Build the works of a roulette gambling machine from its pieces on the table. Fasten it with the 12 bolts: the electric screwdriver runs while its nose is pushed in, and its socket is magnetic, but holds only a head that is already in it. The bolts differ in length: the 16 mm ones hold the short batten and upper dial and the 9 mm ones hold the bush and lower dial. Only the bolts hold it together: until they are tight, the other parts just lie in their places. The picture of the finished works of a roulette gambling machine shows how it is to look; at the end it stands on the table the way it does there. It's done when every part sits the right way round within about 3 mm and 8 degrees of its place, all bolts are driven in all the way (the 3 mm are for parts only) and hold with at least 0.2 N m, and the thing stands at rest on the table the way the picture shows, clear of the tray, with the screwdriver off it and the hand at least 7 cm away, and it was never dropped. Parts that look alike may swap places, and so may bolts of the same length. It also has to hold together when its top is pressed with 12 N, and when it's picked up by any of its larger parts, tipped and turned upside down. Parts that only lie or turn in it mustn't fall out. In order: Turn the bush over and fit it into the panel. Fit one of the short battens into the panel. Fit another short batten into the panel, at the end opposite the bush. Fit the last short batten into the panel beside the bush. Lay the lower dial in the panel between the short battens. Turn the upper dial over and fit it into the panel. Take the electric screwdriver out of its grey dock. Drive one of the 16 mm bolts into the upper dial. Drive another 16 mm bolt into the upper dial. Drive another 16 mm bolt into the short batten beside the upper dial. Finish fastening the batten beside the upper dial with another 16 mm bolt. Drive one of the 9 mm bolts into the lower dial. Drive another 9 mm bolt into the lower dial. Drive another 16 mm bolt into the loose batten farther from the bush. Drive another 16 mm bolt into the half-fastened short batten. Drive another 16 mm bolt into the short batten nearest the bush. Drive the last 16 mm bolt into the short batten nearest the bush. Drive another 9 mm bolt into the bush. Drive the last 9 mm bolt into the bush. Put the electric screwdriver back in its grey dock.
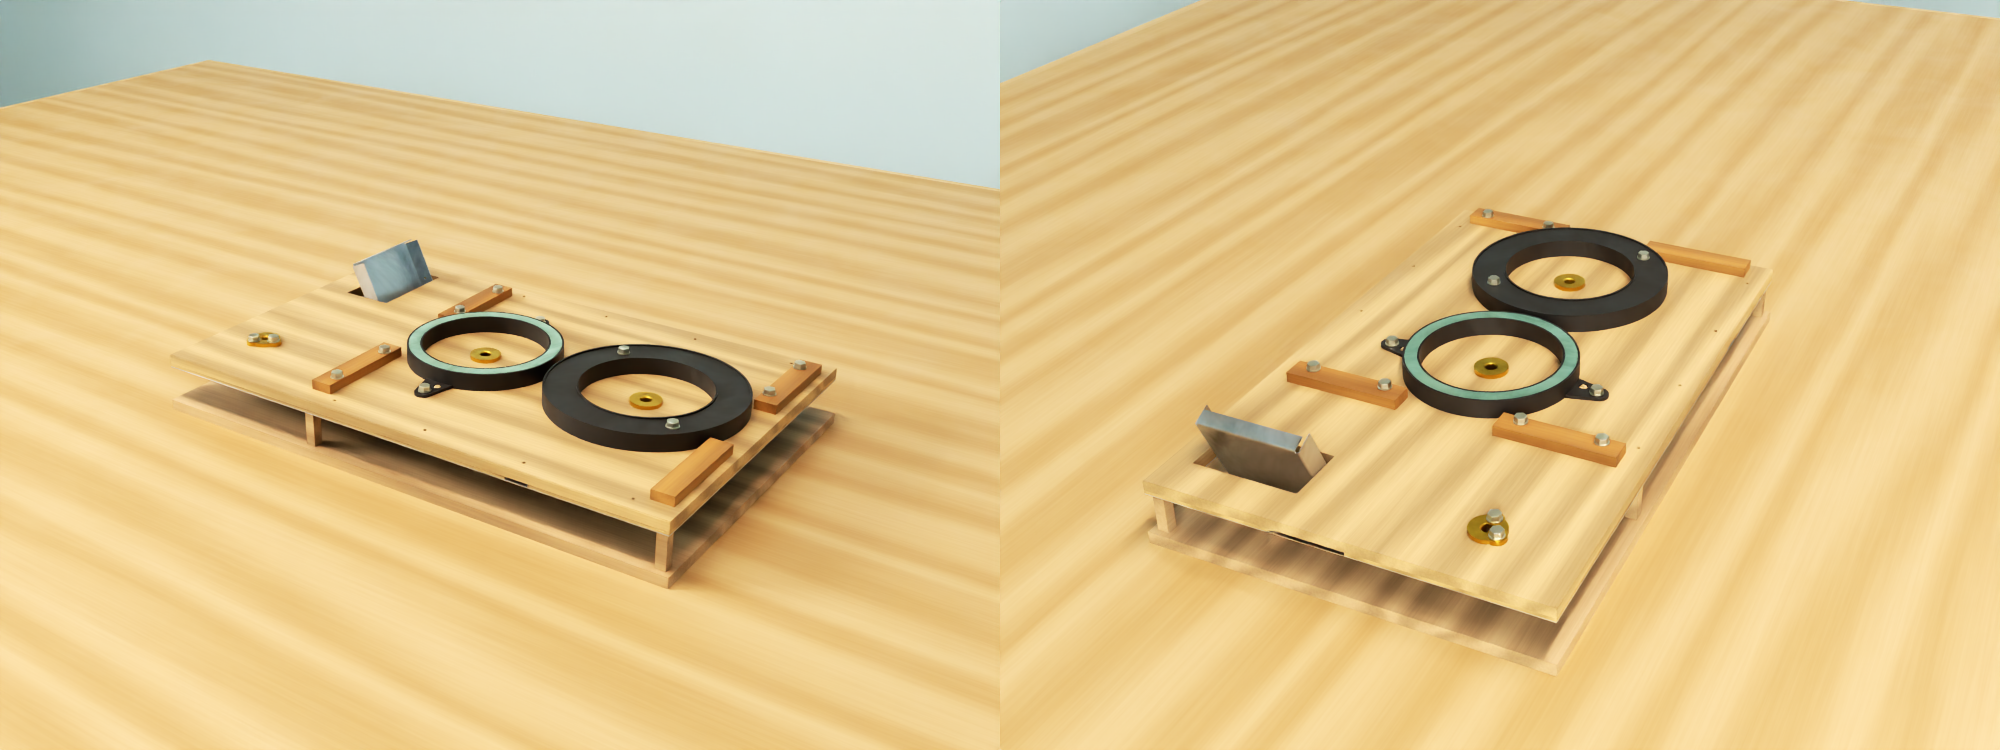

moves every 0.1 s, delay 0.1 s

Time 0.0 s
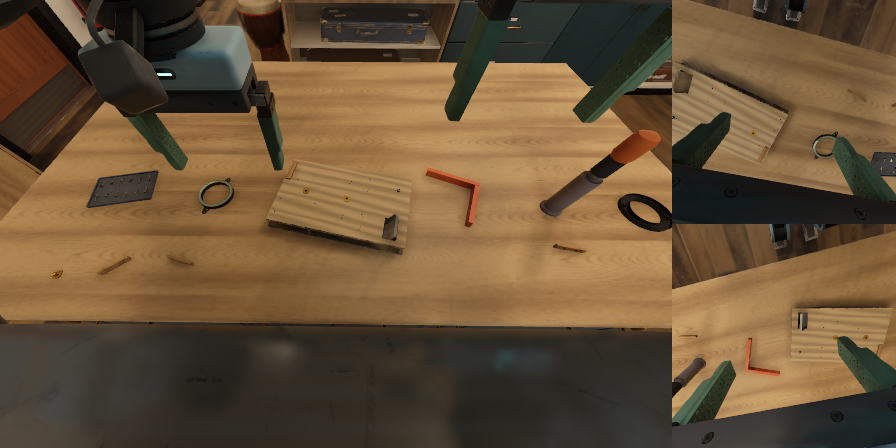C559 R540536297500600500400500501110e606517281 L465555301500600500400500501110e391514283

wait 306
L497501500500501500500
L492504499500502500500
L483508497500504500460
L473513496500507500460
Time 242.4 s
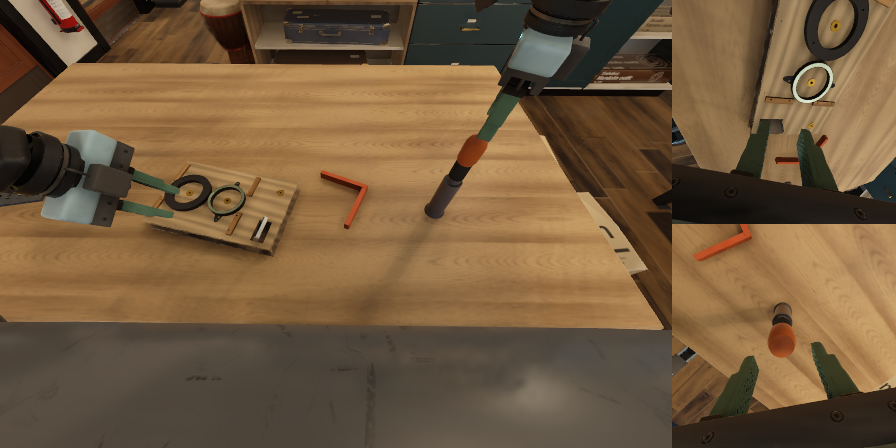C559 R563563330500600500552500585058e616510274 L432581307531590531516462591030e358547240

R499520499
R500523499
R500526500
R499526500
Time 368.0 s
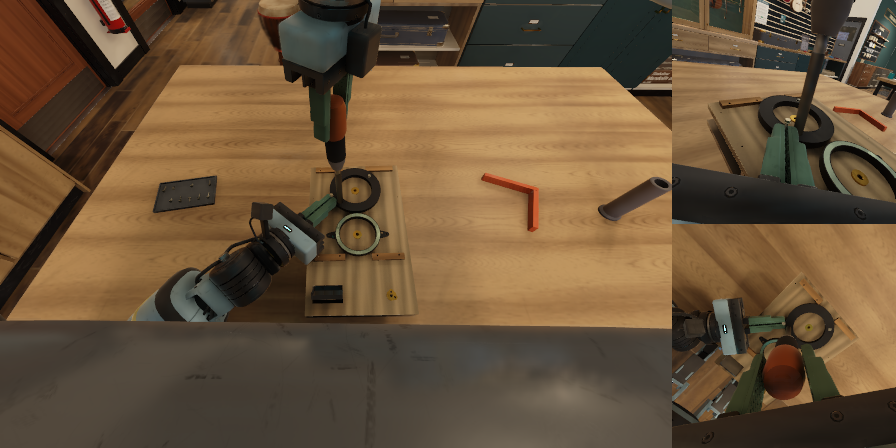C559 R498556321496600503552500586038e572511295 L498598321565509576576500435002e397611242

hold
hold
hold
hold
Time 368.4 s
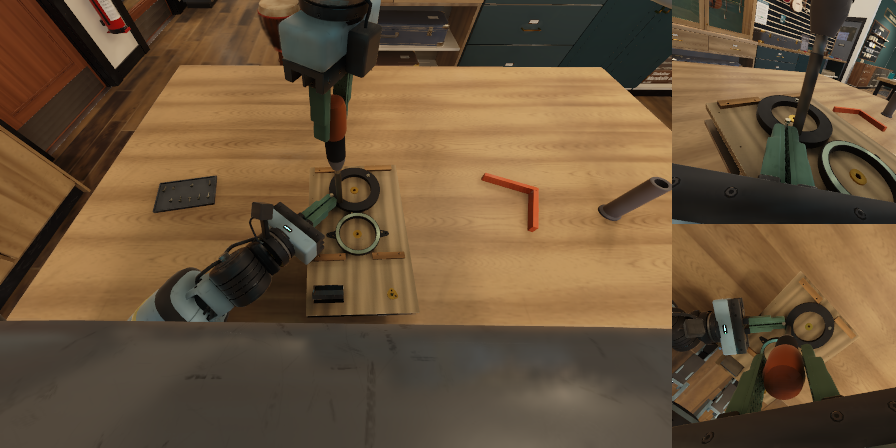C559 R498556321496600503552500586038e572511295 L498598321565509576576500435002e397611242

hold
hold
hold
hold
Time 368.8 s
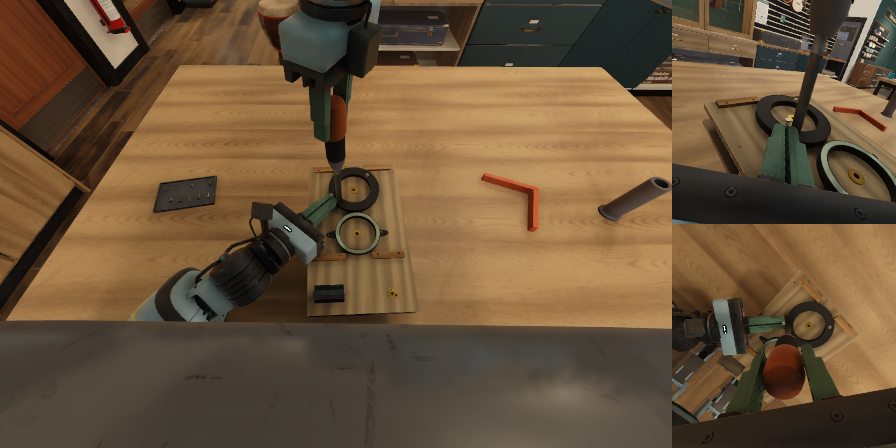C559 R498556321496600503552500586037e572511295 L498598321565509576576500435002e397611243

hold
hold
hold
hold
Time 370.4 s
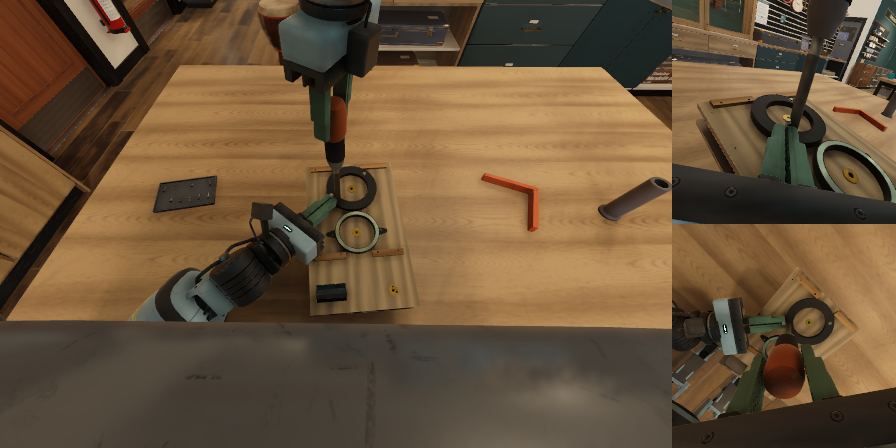C559 R498556321496600503552500586037e572511295 L498598321565509576576500435002e397611242

hold
hold
hold
hold
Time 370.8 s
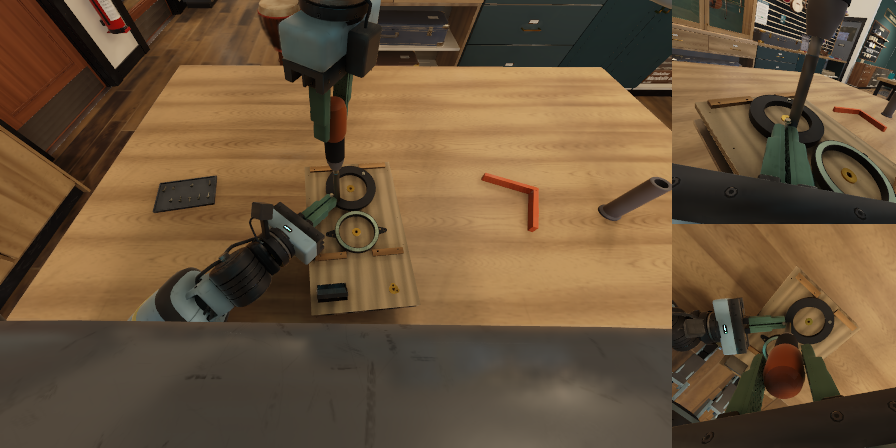C559 R498556321496600503552500586038e572511295 L498598321565509576576500435002e397611242

hold
hold
hold
hold
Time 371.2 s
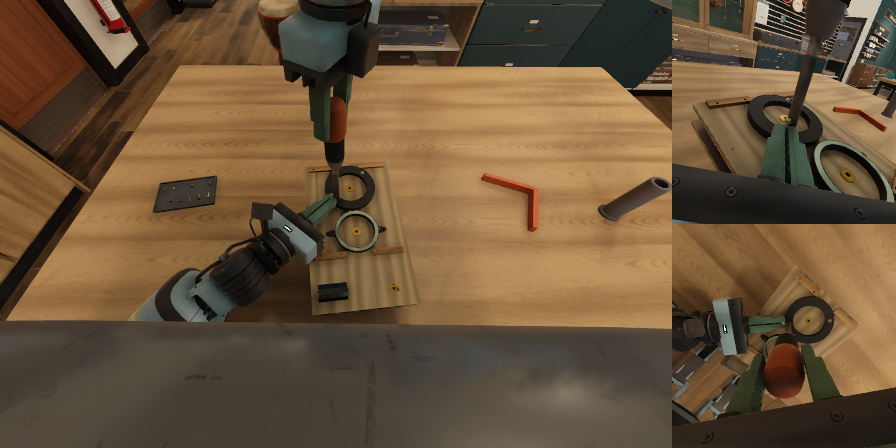C559 R498556321496600503552500586038e572511295 L498598321565509576576500435002e397611242

hold
hold
hold
hold
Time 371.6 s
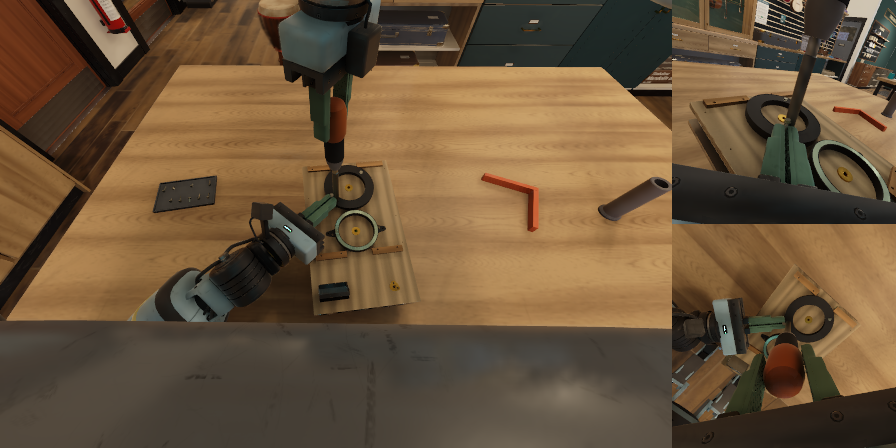C559 R498556321496600503552500586037e572511295 L498598321565509576576500435002e397611242

hold
hold
hold
hold
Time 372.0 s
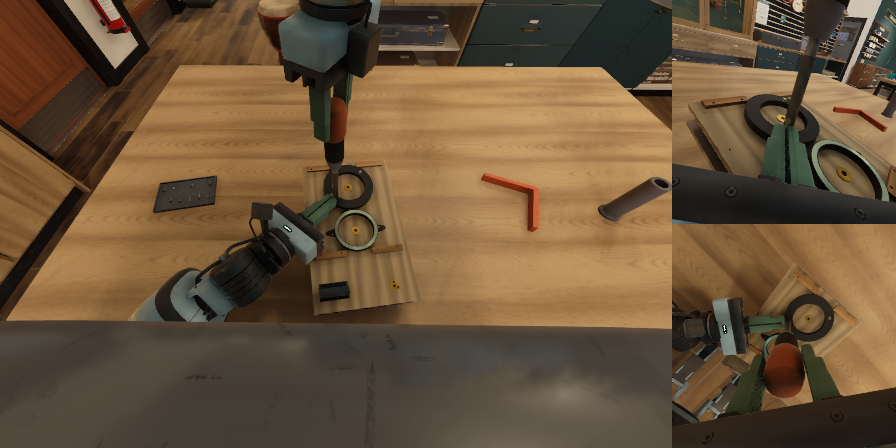C559 R498556321496600503552500586038e572511295 L498598321565509576576500435002e397611242

hold
hold
hold
hold
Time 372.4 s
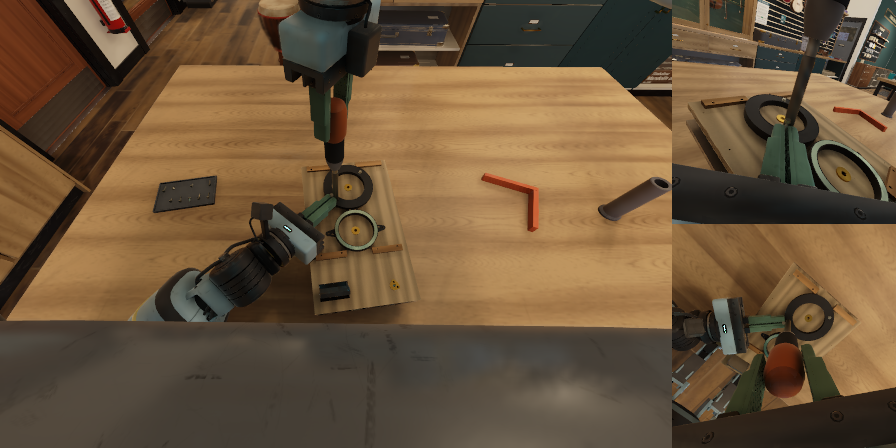C559 R498556321496600503552500586038e572511295 L497598321565509576576500435002e397611242

hold
hold
hold
hold
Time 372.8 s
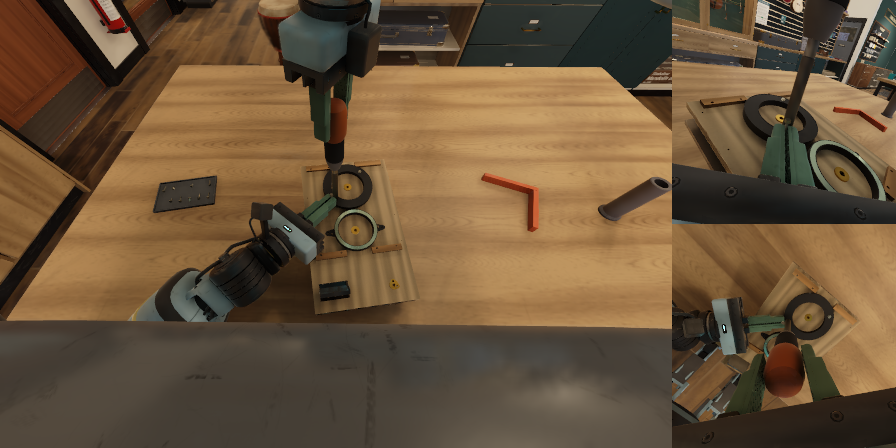C559 R498556321497600503552500586038e572511295 L498598321565509576576500435002e397611242

hold
hold
hold
hold
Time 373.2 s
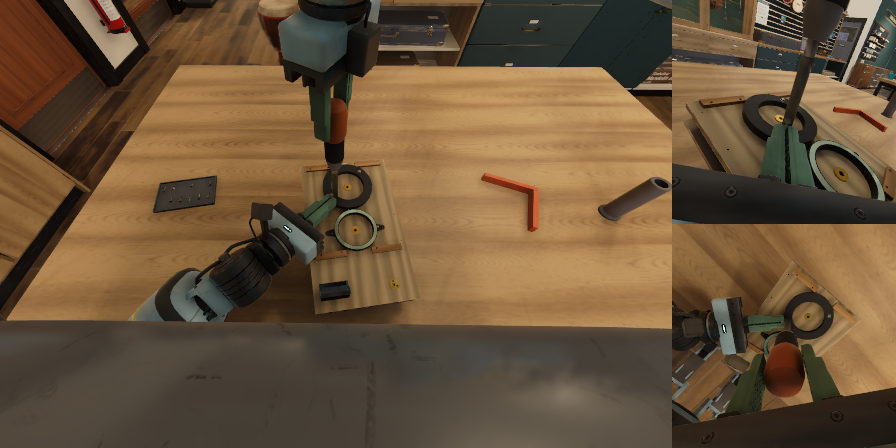C559 R498556321497600503552499586038e572511295 L497598321565509576576500435002e397611242

hold
hold
hold
R499497499 L500500501
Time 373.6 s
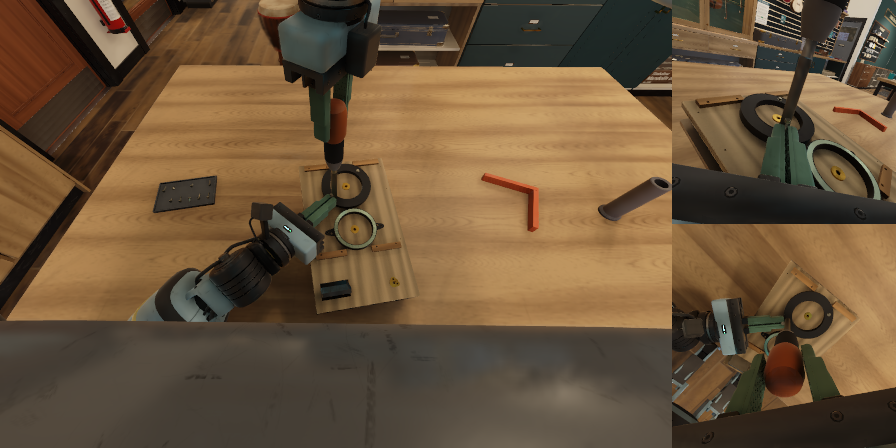C559 R498556321497600503552499586038e572511295 L498598321565509576576500435002e397611242

R499498500
R499499500 L500501503
R500500502 L500501504
R500500503498500500500 L500502504
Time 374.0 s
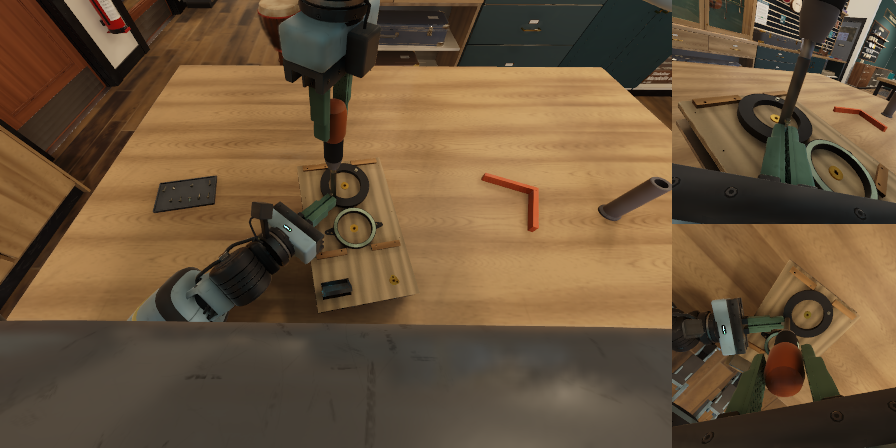C559 R498557322496600503552499586037e572511295 L497598322565509576576500435002e397611243

R500501504 L500503505
R500501504 L500504506
R500500505 L501504507
R500500505 L501504508
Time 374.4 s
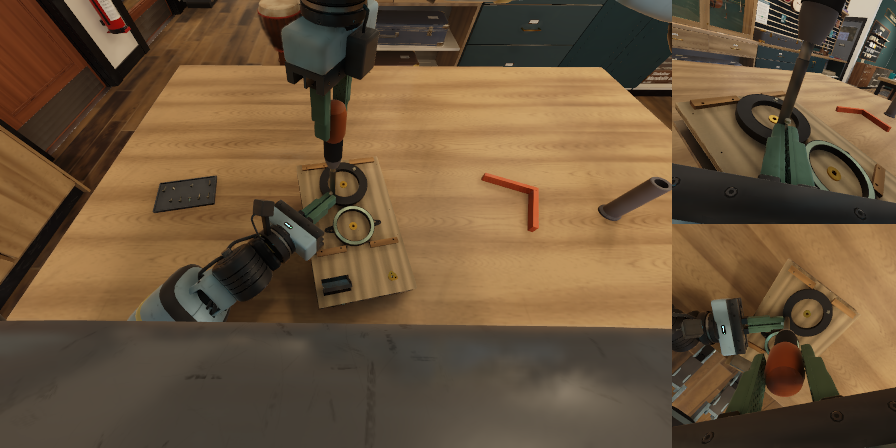C559 R498558325496600503552499586038e571512295 L497600325565509576576500435002e398611244

R499501505 L500504508
R499501505 L500504507
R500500505 L500504507
R500500505 L501504507
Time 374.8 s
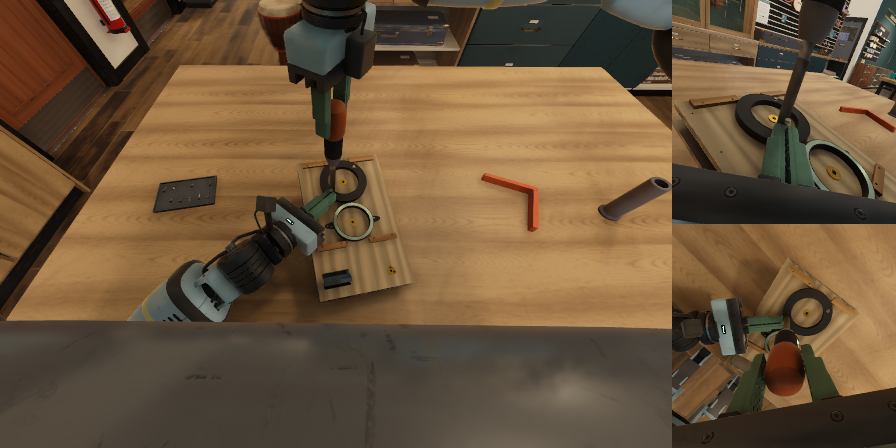C559 R498560328497600503552499585037e570514296 L497602328565509576576500435002e398611245

R500501506 L501504507
R499502506 L500504508
R499502506 L500503508
R499501505 L501503507
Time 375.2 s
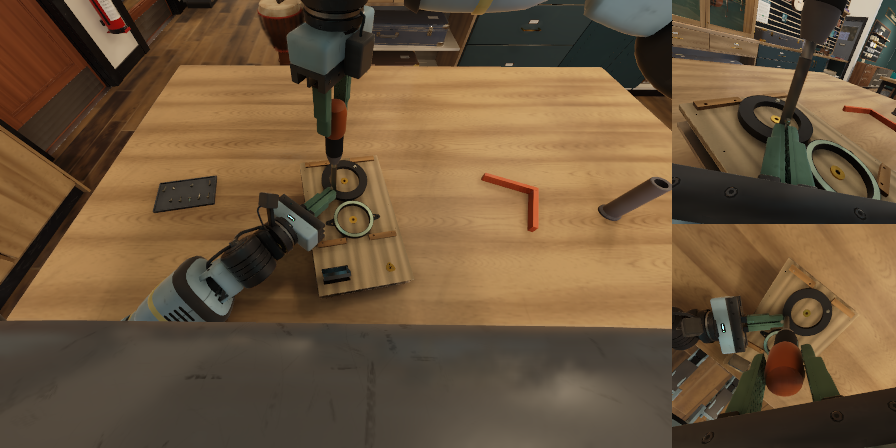C559 R498562331498600502552500585037e569515296 L497604331565509576576500435002e399610247

R498500504 L501503505
R498500504 L501503505
R498499504 L501502505
R499499503 L501502504
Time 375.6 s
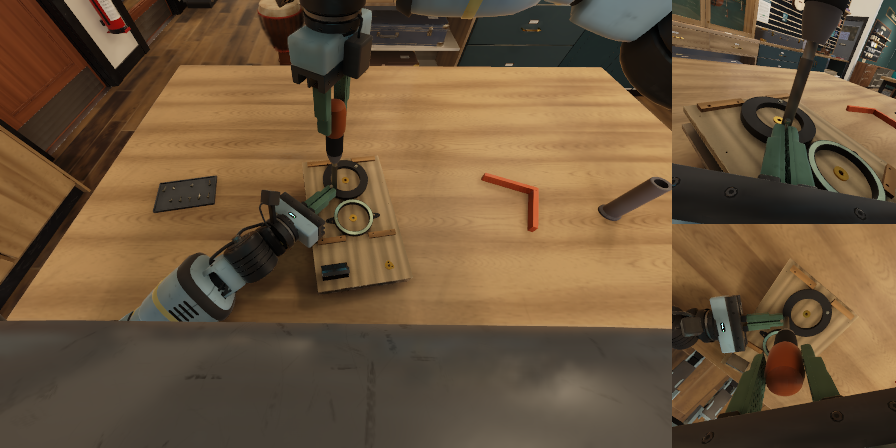C559 R498563333499600502552499585037e567516297 L497605333565509576576500435002e399610248

R499499502
L501501502
R498498500
hold
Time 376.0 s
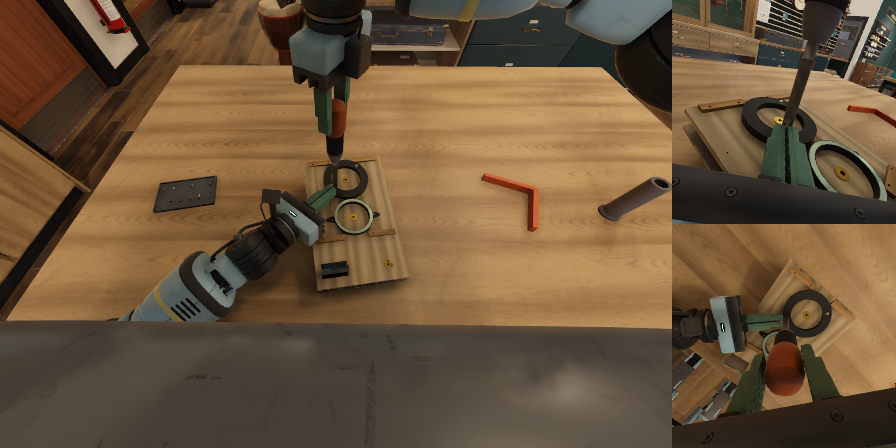C559 R498564334498600502552499585037e567516297 L498605334565509576576500435002e399610248

R498497499
hold
hold
hold
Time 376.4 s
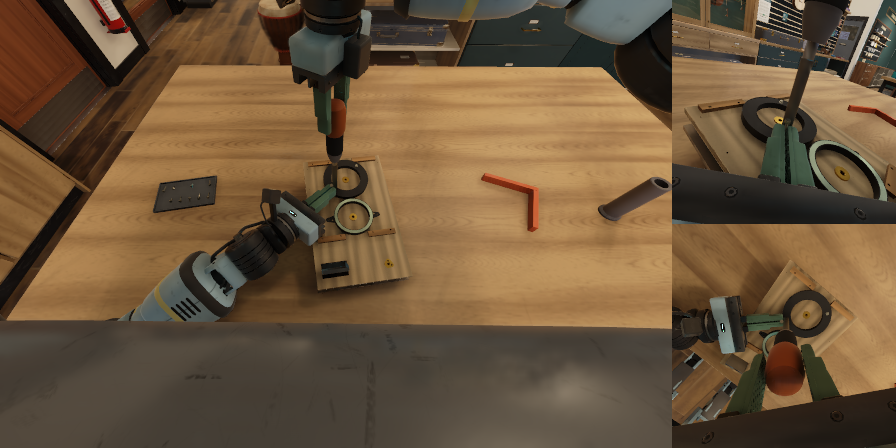C559 R498563334498600502552499585037e567516297 L497605334565509576576500435002e400610248

hold
hold
hold
hold
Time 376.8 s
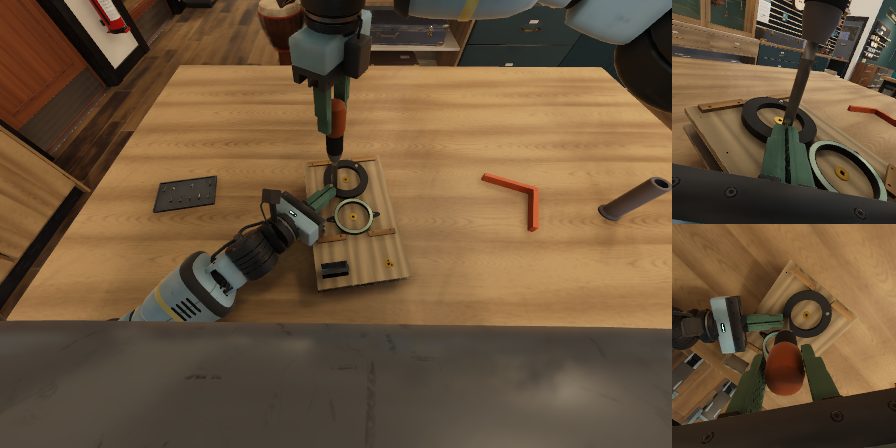C559 R498563334498600502552499585037e567516297 L497605334565509576576500435002e400610248

hold
hold
hold
hold
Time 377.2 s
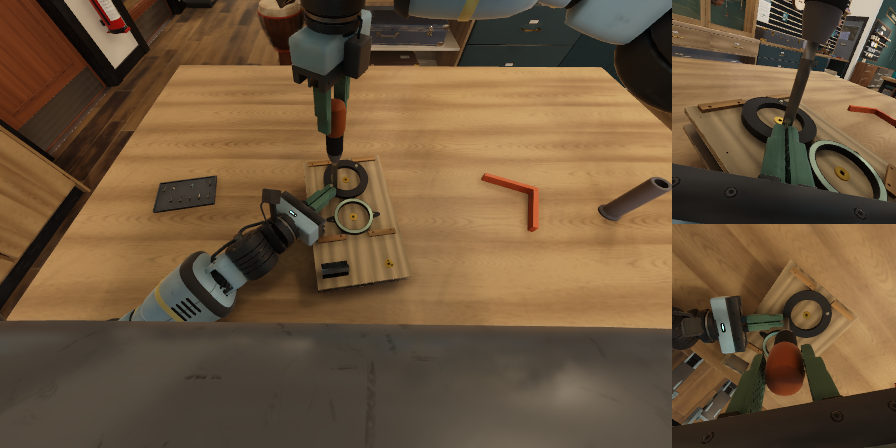C559 R498563334498600502552499585037e567516297 L497605334565509576576500435002e400610248

hold
hold
hold
hold
